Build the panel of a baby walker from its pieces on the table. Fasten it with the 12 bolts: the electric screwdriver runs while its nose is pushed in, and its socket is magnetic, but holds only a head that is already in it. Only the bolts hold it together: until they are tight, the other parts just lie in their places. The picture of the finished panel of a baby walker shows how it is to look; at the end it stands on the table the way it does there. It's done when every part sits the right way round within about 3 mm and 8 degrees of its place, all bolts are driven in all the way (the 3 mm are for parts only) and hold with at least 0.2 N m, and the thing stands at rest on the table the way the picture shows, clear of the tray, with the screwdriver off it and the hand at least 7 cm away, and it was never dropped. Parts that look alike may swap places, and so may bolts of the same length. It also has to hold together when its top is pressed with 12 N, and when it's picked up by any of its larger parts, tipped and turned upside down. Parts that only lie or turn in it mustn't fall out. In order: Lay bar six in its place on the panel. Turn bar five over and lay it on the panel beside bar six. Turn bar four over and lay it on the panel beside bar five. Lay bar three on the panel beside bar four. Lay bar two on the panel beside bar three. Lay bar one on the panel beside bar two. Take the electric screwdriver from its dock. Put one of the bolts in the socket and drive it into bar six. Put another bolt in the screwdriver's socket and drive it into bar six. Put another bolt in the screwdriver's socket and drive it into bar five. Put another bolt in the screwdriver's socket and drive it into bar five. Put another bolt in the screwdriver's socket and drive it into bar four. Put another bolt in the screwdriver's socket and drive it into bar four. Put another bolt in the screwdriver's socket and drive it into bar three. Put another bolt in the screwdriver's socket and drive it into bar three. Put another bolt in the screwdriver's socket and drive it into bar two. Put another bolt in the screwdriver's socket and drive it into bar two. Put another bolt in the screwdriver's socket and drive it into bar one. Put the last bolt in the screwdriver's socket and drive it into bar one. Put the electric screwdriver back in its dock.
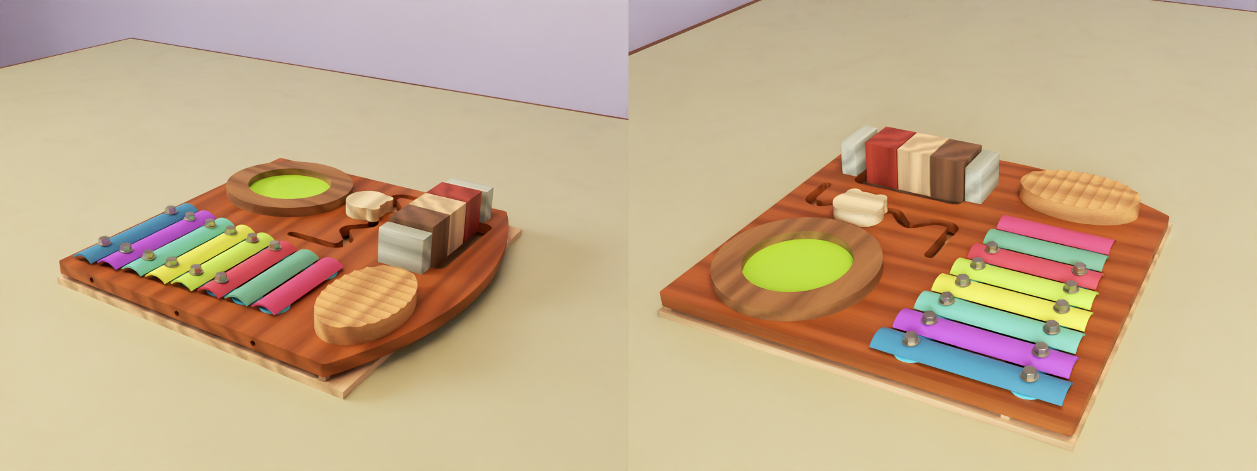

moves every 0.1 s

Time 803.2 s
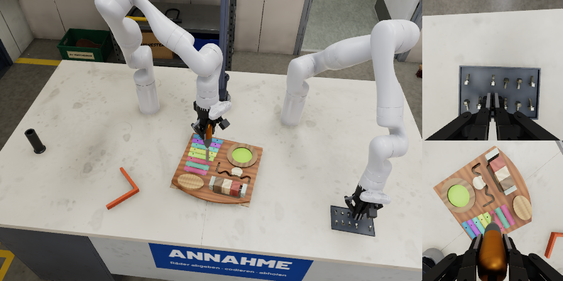C548 R498725461500600499428500431034e432614489 L632767402500598482401502513004e629628466

R500501500 L501474500
L500476500
L500482500
L499490500
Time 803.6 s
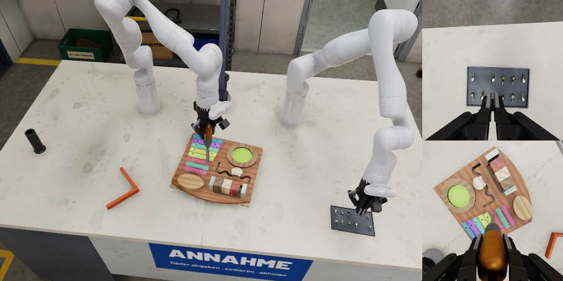C548 R498725461500600499428500431034e432614489 L632757402500598482401502513004e628623471

hold
L500500500
hold
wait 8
R500502500
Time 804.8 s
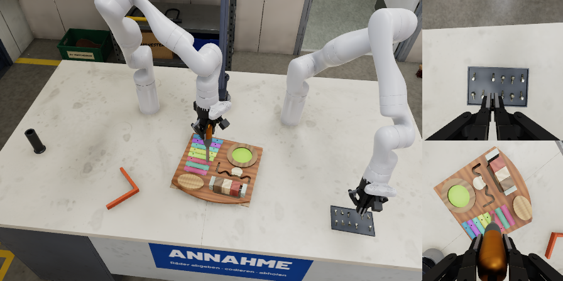C548 R498725461500600499428500431034e432614489 L632756402500598482401502513004e627622472

R500504500
R500506500
hold
hold
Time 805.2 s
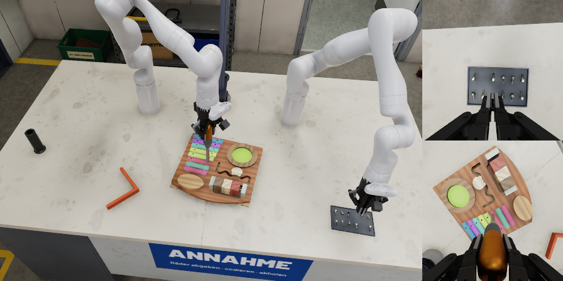C548 R498726461500600499428499431034e432614489 L632756402500598482401502513004e627622472

hold
R499504500
hold
hold
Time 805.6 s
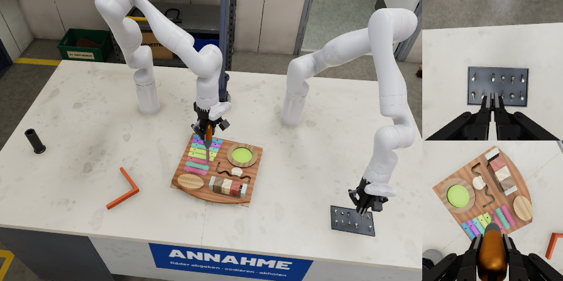C548 R498726461500600499428499431034e432614489 L632756402500598482401502513004e627622472

hold
R500504500
hold
hold
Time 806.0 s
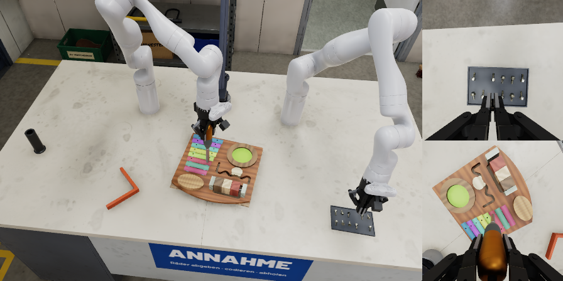C548 R498726461500600499428499431034e432614489 L632756402500598482401502513004e627622472

hold
R499504500
hold
hold
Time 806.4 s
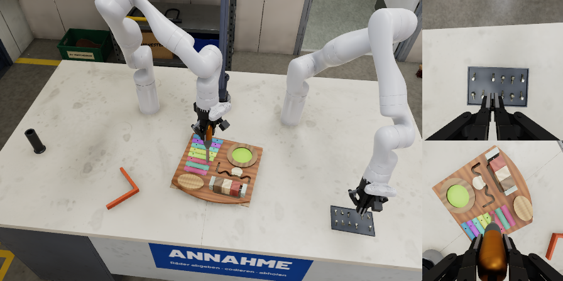C548 R498727461500600499428499431034e432614489 L632756402500598482401502513004e627622472

hold
R500504500
hold
hold
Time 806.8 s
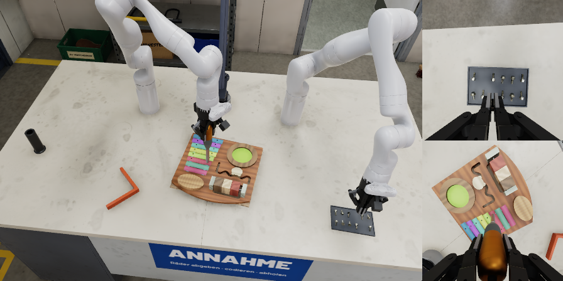C548 R498727461500600499428499431034e432614489 L632756402500598482401502513004e627622472

hold
hold
hold
R499504500
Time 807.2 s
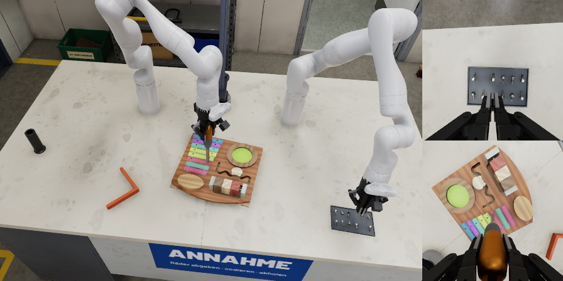C548 R498727461500600499428499431034e432614489 L632756402500598482401502513004e627622472

hold
hold
hold
R500504500
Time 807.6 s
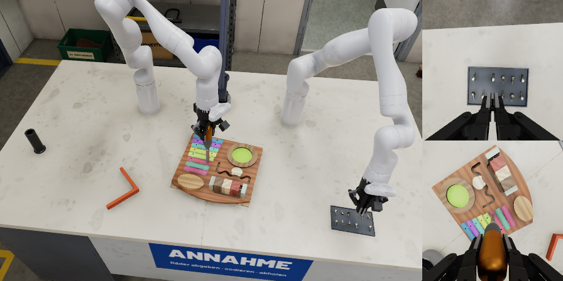C548 R498727461500600499428500431034e432614489 L632756402500598482401502513004e627622472

hold
hold
hold
L499500502
L496499506502499501500
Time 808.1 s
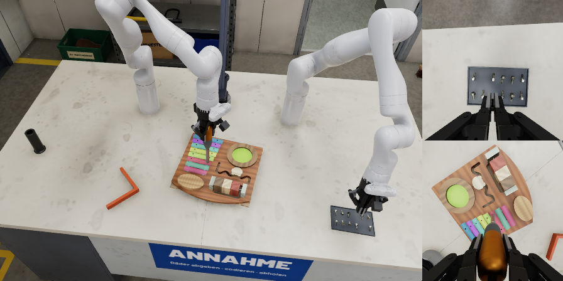C548 R498727461500600499428500431034e432614489 L632756402500598482401502513004e627622472

L490499512505498502500
L482499521508496502500
L475500530511494503500
L471499536514493503500
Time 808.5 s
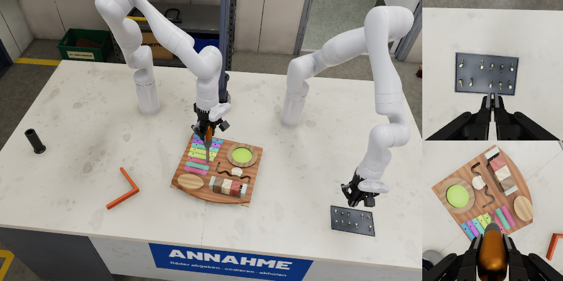C548 R498727461500600499428499431034e432614489 L625756410497600492400497507004e624621472

L469499538516492504500
L466499540516491504500
R500502500 L466499540516492504500
R500496500 L466498540516492504500
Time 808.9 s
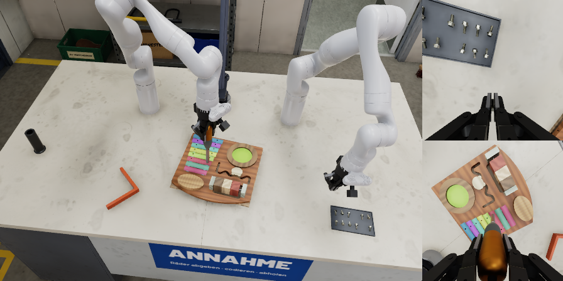C548 R498727461500600499428499431034e432614489 L611756427491599513401492494004e617620470

R500488500 L468498540517492505500
R500479500 L467499541517492505500e499505492
R501467501 L467499541516492505500
R506461504 L467499541516492505500
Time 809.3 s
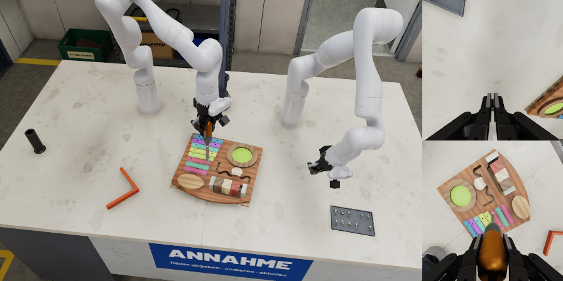C548 R498719461500600499428500431034e431612492 L598755444482592534403488480004e615621468

R513462511 L467499540516491505500
R523472522 L467498540516491504500
R530482531e516497507 L467497540516492504500
R533490535 L467498539515492505500
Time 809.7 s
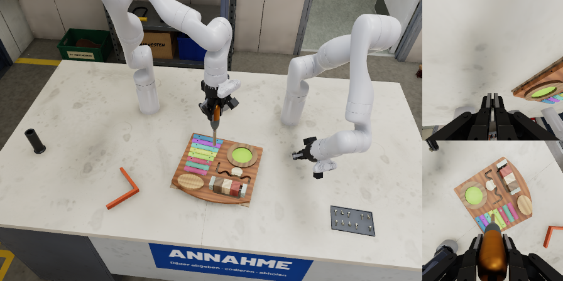C548 R506707470500600499428500431034e435610497 L583755461471581551407489465004e614624464

R533493535 L467498539515492505500
R533494535500500499500 L467498540516492505500
R533493535 L467498540516492504500
R533494536 L467498540516491504500
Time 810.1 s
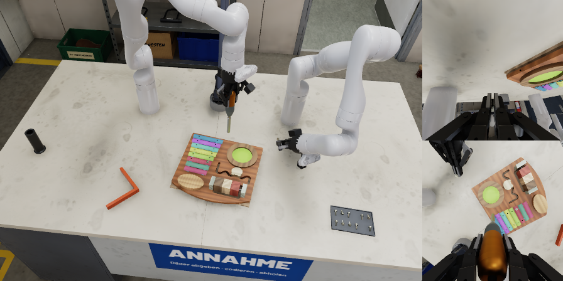C548 R520705485501600499428500431034e444610500 L569754477460566564412493452004e614629457

R533495536 L467498539515491505500
R533495534 L467498538515491505500
R533495533e527507502 L468498537514492504500
R531496533 L471498535511493503500
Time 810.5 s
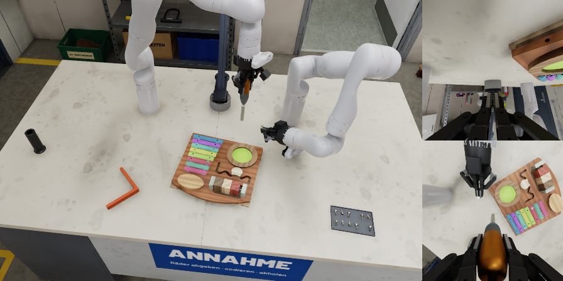C548 R534703499501600499428500431034e456612501 L555754494448548571419500441004e615639449

R527496529500500499500 L476498530508495502500
R520497520 L483499521
R512498510 L490500512
L496500505
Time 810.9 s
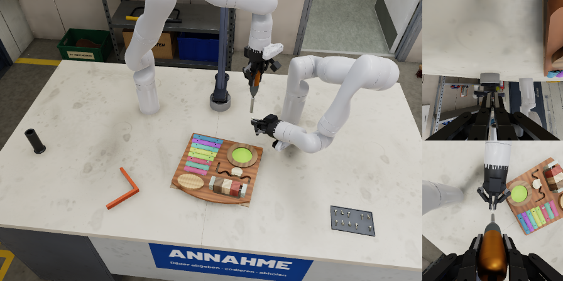C548 R543702509501600499428500431034e464614503 L547753504444541572422503438004e615644445

hold
R500499500
hold
hold
hold
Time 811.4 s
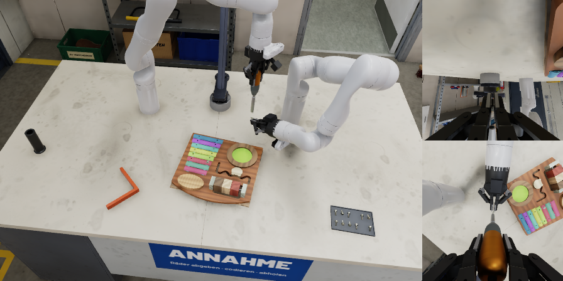C548 R543702509501600499428500431034e464614503 L547753504444542572422502438004e615644446

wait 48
R500501500
R500505498
R501510497
R501513497
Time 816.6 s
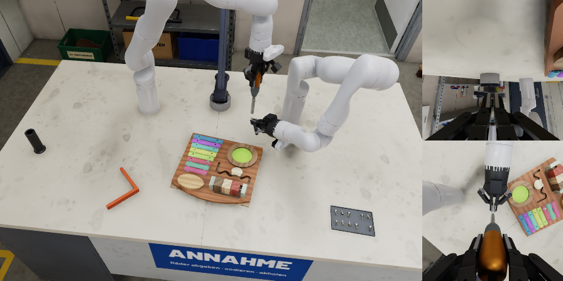C548 R543704508502600499428500431034e465614503 L547753504444542572422502438004e615644446

R500512498
R500508499
R500504499 L500499500
R501503500
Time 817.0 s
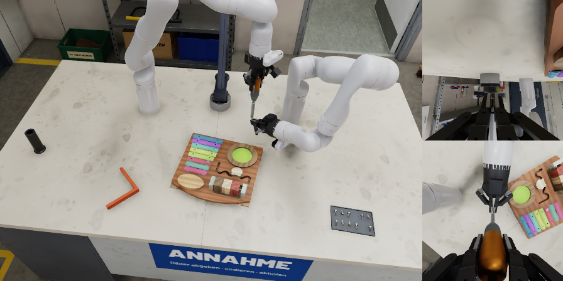C548 R543708508501600499428500431034e465615502 L547753504444542572422502438004e615644446

R500503501
R500503501
R500504501
R500505500
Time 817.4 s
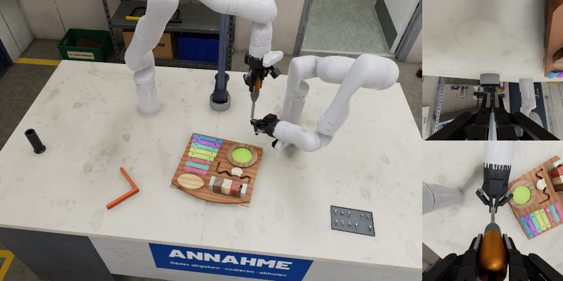C548 R543709508502600499428500431034e465615502 L547753504444542571422502438004e615643446

R500506500
R500506500
R500506500
hold
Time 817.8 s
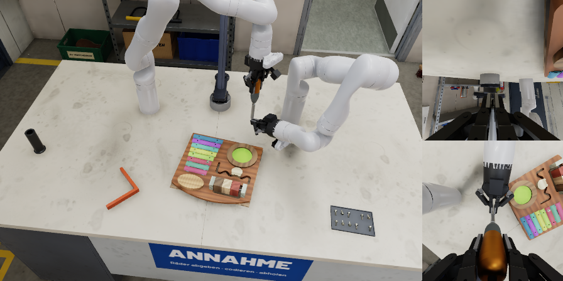C548 R544711508502600499428500431034e466615502 L547753504444542571422502438004e615643446

hold
hold
hold
hold
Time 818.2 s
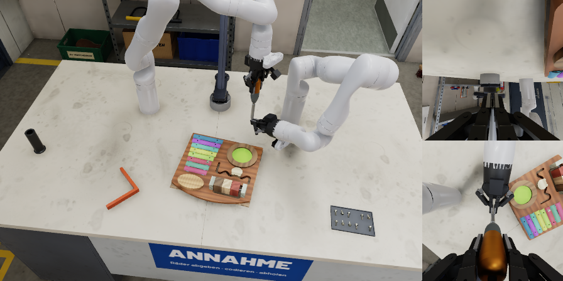C548 R544711508502600499428500431034e466615502 L547753504444542571422502438004e615643446

hold
hold
hold
hold
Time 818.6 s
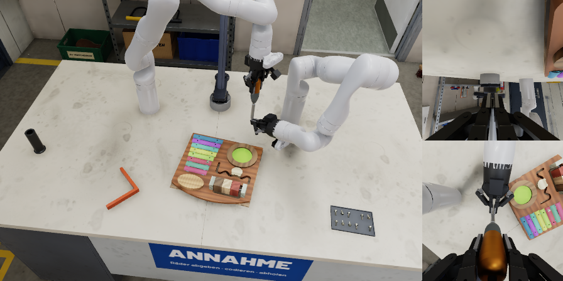C548 R544711508502600499428500431034e466615502 L547753504444542571422502438004e614643446

hold
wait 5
R499501499
L500499500501500501514
R500501500
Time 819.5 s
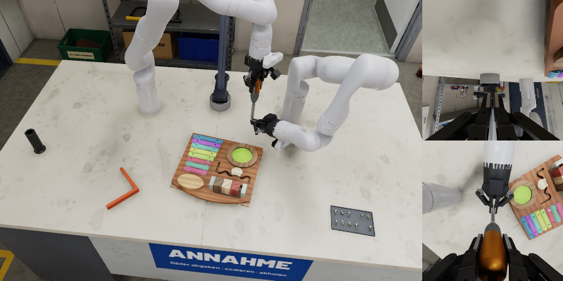C548 R543710508502600499428501431034e465615501 L547753504444542572422502438004e615644446

R500501500
R500501500 L501500500500500500500
hold
L500501499
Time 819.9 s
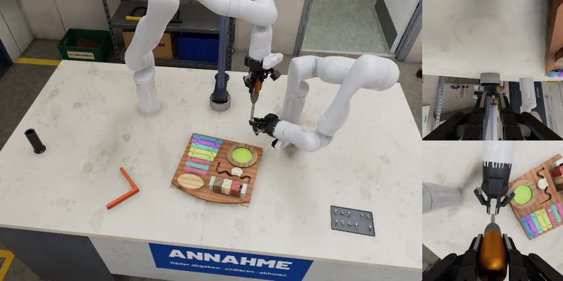C548 R543711508501600499428500431034e466615501 L547753504444541572422502438020e615644446

R500496500 L501499498
R499492499 L505496494
R494489496 L510494486500499499489
R481492488 L516493477500496497500
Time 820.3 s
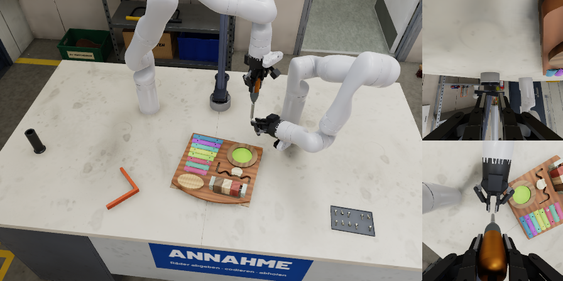C548 R542709507501600499428500431034e464614502 L549751501444542571422503437018e616641447

R469498480e470491496 L519493472501493494500
R462502475 L519497470503489491500
R460502474 L518501471504487489500
R459502474 L517504471503486489500
